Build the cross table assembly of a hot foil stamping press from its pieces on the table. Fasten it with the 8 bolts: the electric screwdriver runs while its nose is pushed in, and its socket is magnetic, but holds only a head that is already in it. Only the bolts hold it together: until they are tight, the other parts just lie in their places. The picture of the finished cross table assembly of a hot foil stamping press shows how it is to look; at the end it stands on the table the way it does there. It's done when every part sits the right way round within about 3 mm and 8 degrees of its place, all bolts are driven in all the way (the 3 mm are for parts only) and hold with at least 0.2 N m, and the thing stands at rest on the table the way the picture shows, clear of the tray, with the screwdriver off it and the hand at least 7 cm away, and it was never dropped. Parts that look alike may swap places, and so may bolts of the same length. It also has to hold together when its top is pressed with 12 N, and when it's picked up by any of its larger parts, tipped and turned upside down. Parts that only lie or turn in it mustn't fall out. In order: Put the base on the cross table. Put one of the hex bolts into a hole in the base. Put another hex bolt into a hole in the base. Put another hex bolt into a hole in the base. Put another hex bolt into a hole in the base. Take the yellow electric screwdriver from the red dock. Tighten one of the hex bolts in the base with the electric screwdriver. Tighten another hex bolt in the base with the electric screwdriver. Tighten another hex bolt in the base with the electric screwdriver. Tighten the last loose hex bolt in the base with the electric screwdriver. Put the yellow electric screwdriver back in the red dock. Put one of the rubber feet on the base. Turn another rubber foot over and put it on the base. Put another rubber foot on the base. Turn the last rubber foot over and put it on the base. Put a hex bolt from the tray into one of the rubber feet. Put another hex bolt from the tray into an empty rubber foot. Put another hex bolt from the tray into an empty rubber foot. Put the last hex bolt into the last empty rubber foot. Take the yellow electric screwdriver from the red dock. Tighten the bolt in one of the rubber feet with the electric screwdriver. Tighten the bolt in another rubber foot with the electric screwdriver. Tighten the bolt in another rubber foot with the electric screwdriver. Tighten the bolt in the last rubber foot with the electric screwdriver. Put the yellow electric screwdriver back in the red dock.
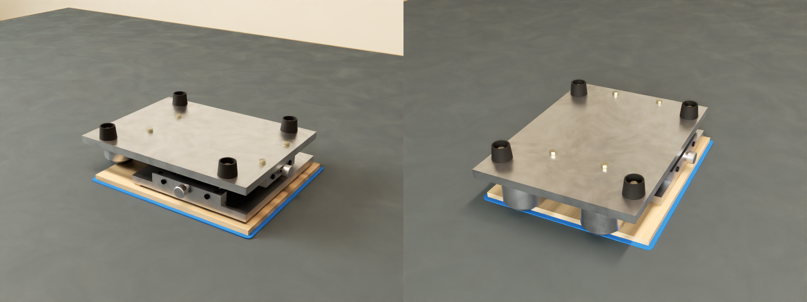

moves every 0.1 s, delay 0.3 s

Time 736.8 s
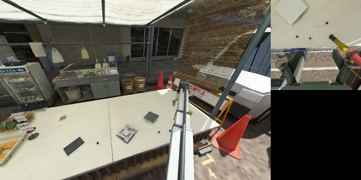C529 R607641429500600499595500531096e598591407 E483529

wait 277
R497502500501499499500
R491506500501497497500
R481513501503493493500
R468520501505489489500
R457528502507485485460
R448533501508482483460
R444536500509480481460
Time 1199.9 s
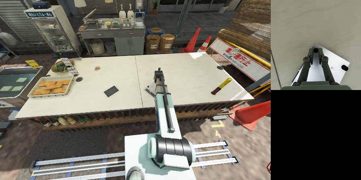C553 R563690434514585551597499474015e552639381 E495552

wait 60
R500501500
R499503500
R499506501
R498507501
R498507502
hold
hold
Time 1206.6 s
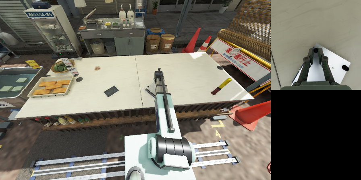C553 R563692435514585551597499474015e552640381 E495552

hold
hold
hold
hold
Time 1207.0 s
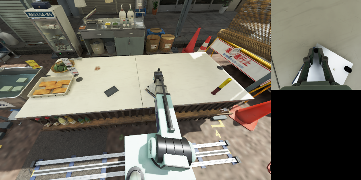C553 R562693435514585551597499474015e552641381 E495552

hold
hold
hold
hold
hold
R500501500
R501502500499500501500
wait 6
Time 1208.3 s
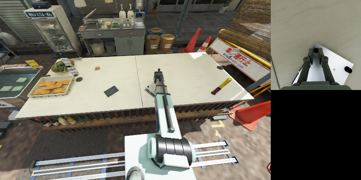C553 R562693435514585550597500474015e552641382 E495552

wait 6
R500501500
R500503500
R500505500
hold
hold
hold
hold
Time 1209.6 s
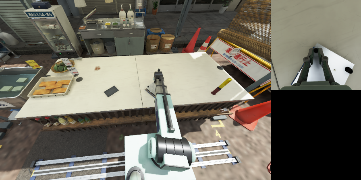C553 R562694435514585550597500474015e552642382 E495552

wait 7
R500502500499500500512
hold
hold
R500501500500500500500
hold
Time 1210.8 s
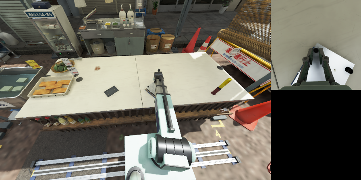C553 R562694435514585550597500474027e552642382 E495552

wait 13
R500501501500500500486
hold
hold
hold
